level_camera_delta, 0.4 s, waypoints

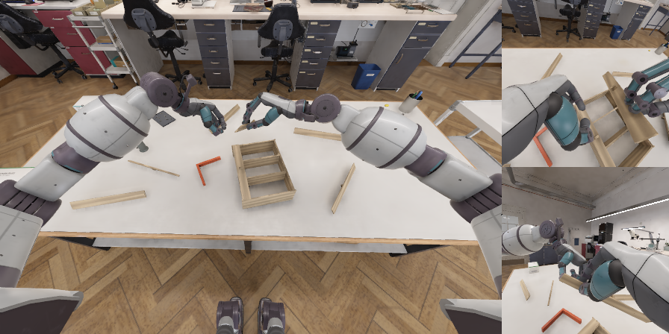R -7 393 482, -72 69 -8, -56 -50 66, 0, tips 22 48 153, 31 66 155, 6 68 154. L -109 453 502, 58 75 -33, -10 -34 -93, 10, tips 24 -37 133, 26 -79 136, 9 -55 93. Base. Camera 713, 0 81 59, 100 0 0

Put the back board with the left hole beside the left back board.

R430519448520489510500t503518494i499488495m500494497 L505496516493505488499t500500500i500500500m500500499 B500500500
